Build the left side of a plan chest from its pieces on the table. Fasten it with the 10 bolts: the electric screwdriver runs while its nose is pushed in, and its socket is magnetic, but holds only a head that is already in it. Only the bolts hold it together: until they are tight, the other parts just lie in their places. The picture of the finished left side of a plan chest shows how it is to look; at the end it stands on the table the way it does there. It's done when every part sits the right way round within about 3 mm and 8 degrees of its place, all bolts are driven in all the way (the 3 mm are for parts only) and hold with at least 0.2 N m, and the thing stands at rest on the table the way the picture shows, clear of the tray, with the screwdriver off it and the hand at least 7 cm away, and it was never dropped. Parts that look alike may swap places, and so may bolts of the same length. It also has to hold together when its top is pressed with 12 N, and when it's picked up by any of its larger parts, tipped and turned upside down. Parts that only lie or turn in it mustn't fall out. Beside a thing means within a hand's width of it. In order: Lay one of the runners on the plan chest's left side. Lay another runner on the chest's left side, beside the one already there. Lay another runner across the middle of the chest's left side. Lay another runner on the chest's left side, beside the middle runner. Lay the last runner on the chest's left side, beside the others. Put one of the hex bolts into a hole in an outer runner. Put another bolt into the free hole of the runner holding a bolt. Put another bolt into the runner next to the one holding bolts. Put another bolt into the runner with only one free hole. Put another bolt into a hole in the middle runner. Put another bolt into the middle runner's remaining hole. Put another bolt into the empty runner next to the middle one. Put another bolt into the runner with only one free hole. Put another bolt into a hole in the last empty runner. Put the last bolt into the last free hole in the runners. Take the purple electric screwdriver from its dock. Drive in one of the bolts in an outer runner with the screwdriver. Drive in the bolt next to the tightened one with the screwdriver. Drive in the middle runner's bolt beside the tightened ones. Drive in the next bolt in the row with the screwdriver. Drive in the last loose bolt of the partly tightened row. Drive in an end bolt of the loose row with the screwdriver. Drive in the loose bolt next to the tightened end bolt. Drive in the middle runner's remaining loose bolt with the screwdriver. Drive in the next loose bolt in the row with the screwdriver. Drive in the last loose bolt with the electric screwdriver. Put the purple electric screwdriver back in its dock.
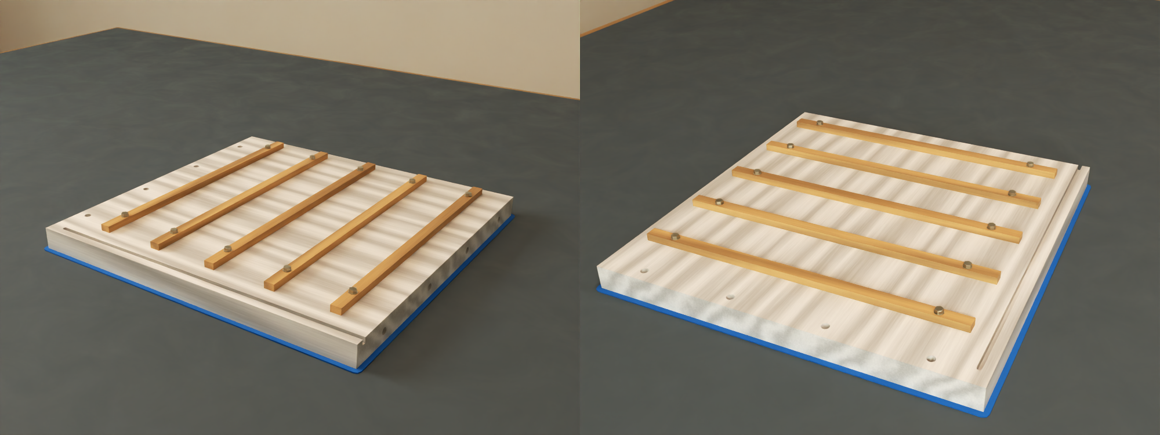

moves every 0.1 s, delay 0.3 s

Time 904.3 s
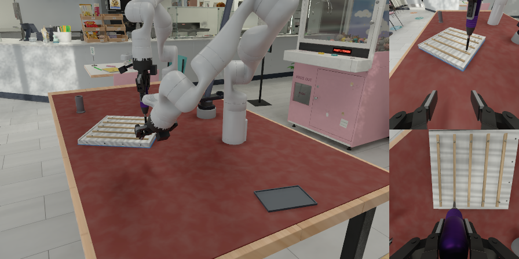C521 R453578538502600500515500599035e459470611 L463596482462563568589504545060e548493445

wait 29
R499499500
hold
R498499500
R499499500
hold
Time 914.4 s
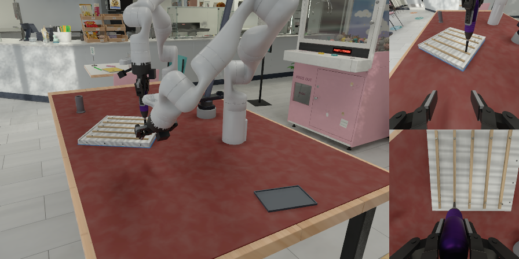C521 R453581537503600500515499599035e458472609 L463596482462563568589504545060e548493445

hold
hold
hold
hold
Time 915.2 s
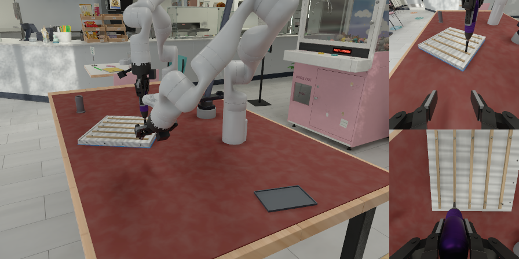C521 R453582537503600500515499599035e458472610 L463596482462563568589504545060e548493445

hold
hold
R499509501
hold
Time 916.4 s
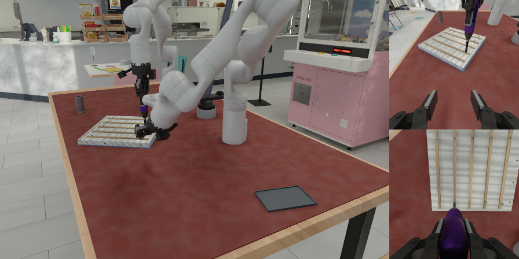C521 R453582537503600500515499599035e458472609 L463596482462563568589504545060e548493445

hold
hold
hold
hold
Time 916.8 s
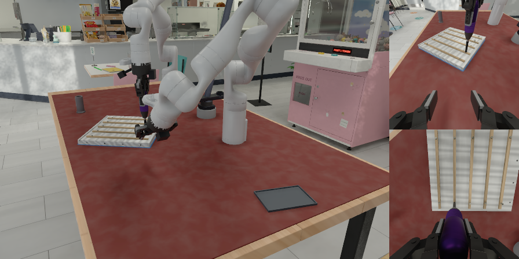C521 R453582537503600500515499599035e458472609 L463596482462563568589504545060e548493445

R500505500
R500502500
R500499500
R500497500
R500496500
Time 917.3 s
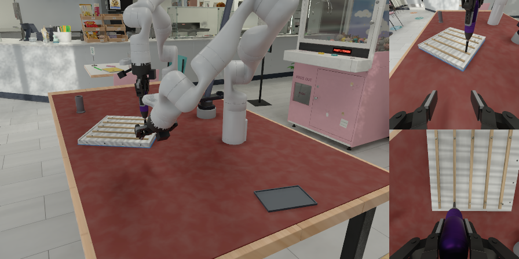C521 R453581537503600500515499599035e458472610 L463596482462563568589504545060e548493445

R500494500
R500491500
R500488501
R500490502
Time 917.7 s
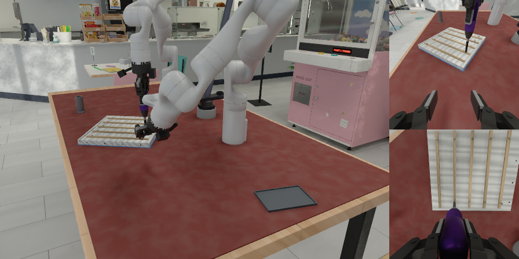C521 R453581538503600500515500599035e458471610 L463596482462563568589504545060e548493445

R501491503
R504491511
R507492522501500501500
R508495528501500502500
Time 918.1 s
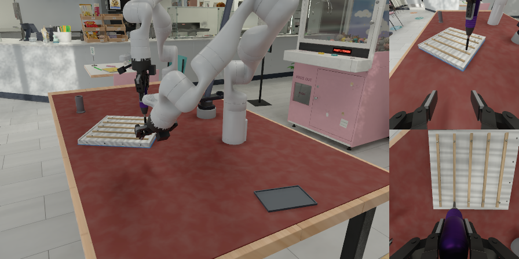C521 R453577538503600499515500599035e459470612 L463596482462563568589504545060e548493445

R507497527501500502500
R505501520
R503503511
R501502505
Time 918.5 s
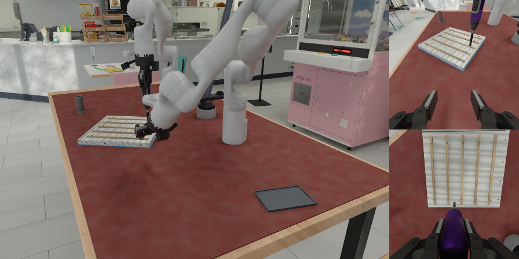C521 R455574547501600500515500599035e461464620 L463596482462563568589504545060e548493445

hold
hold
hold
hold
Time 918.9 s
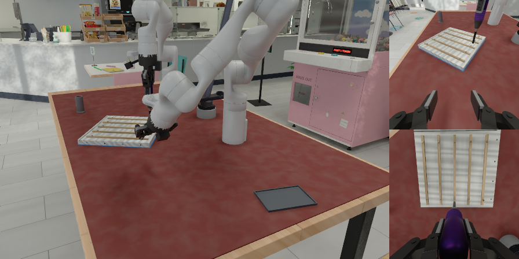C521 R457575552501600501515499599035e462462622 L463596482462563568589504545060e548493445

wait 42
R498501499
R496502498
R495504498501500500500
R496505498
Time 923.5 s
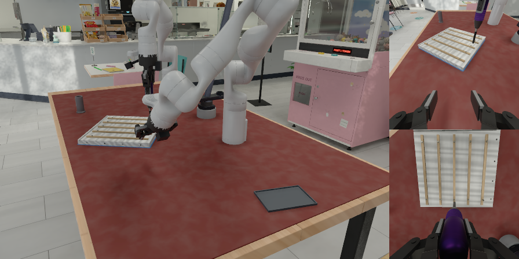C521 R457576551501600501515499599035e462463622 L463596482462563568589504545060e548493445

R498505499
hold
hold
hold
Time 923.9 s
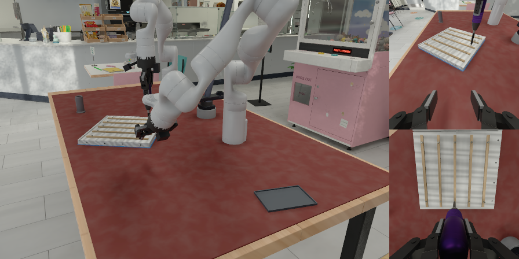C521 R455578551501600502515498599035e461464620 L463596482462563568589504545060e548493445

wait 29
R501500500500500501500
R501500501
R502499501500500501500
hold
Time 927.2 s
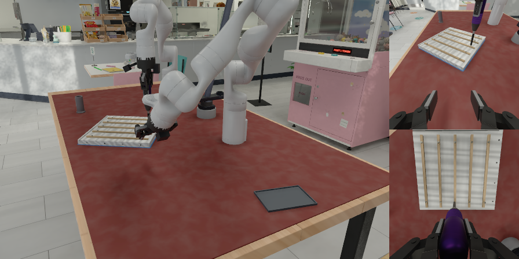C521 R455578551500600502515498599035e461464620 L463596482462563568589504545060e548493445

hold
hold
hold
hold
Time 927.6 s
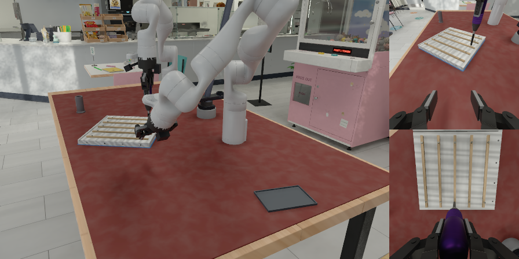C521 R455578551500600502515498599035e462464620 L463596482462563568589504545060e548493445

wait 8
R499499500500500499500
hold
hold
hold
hold
hold
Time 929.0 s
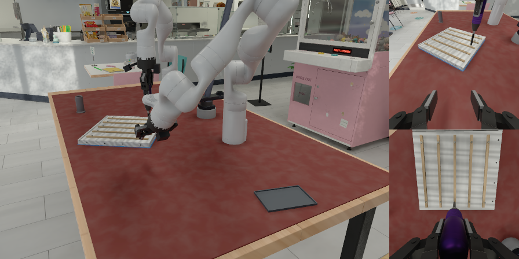C521 R455578551501600502515498599035e461464620 L463596482462563568589504545060e548493445

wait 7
R500502500
R500505500
R500507501
R500506502
R500507502
R501506501
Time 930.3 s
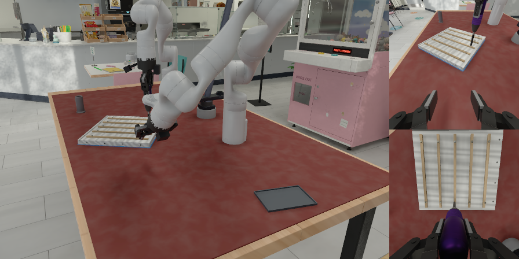C521 R455579551500600502515498599035e461464620 L463596482462563568589504545060e548493445

R501506501
hold
R502507500
hold
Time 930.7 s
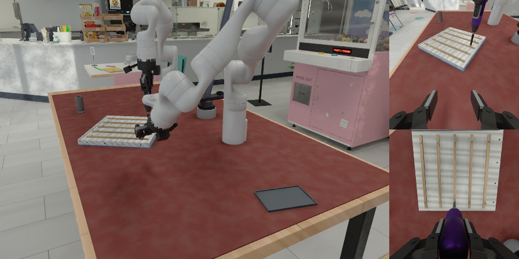C521 R455580551500600502515498599035e462464619 L463596482462563568589504545060e548493445

hold
R500505501
R500506500
R500507500
